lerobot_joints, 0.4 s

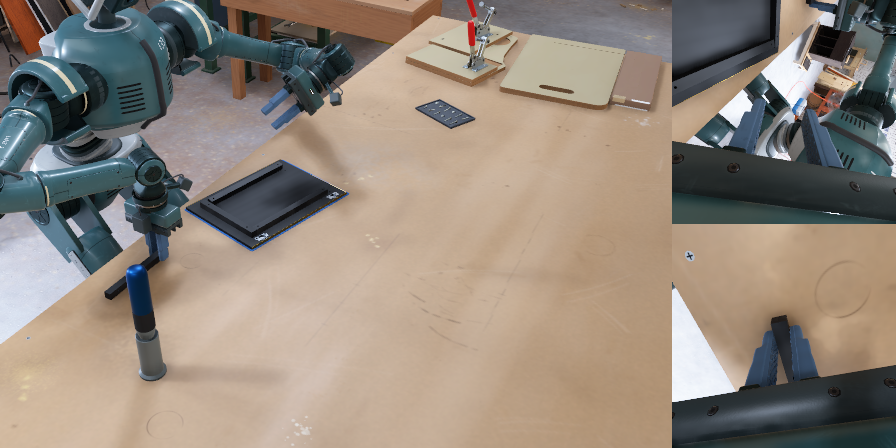R joints 81 68 -92 133 -99 85 -25, 326 -248 18, 0 0 -100, 100 -1 0, 15. L joints 53 52 -41 104 -50 93 24, 360 145 169, -43 -75 -50, -25 -43 86, 40. Torso joints 263. Base. Camera 1249 -1188 991, -39 72 -58, 87 48 2
{"right_j1.pos": 81.2, "right_j2.pos": 68.5, "right_j3.pos": -92.0, "right_j4.pos": 132.7, "right_j5.pos": -99.4, "right_j6.pos": 84.6, "right_j7.pos": -24.6, "right_grip.pos": 14, "left_j1.pos": 52.5, "left_j2.pos": 51.6, "left_j3.pos": -40.6, "left_j4.pos": 104.4, "left_j5.pos": -49.6, "left_j6.pos": 93.2, "left_j7.pos": 23.5, "left_grip.pos": 36, "t1.pos": 263.2, "forward.pos": 0.0, "left.pos": 0.0, "turn_left.pos": 0.0}

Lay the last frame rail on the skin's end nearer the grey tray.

{"right_j1.pos": 85.1, "right_j2.pos": 67.2, "right_j3.pos": -87.8, "right_j4.pos": 133.0, "right_j5.pos": -94.0, "right_j6.pos": 87.6, "right_j7.pos": -26.1, "right_grip.pos": 0, "left_j1.pos": 57.5, "left_j2.pos": 49.5, "left_j3.pos": -42.2, "left_j4.pos": 102.6, "left_j5.pos": -52.9, "left_j6.pos": 94.0, "left_j7.pos": 27.9, "left_grip.pos": 36, "t1.pos": 263.3, "forward.pos": -0.1, "left.pos": 0.1, "turn_left.pos": 0.0}
